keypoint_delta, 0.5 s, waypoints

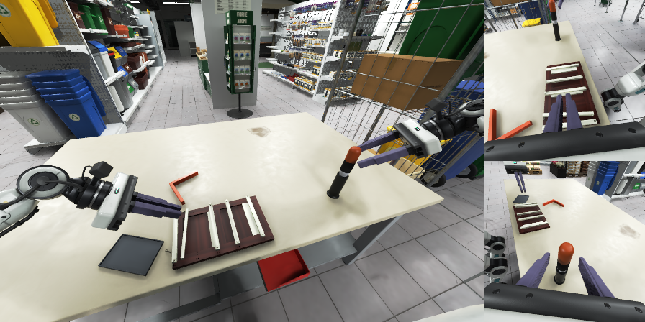R 397 326 442, -73 65 21, 28 0 96, 70. L -187 395 274, 72 66 21, 28 0 -96, 8. Base. Head -16 38. Camera 527, 0 61 79, 100 0 0

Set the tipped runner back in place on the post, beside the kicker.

R527475494501502498500503498 L500500500501500496499500504 B500500500 E501500
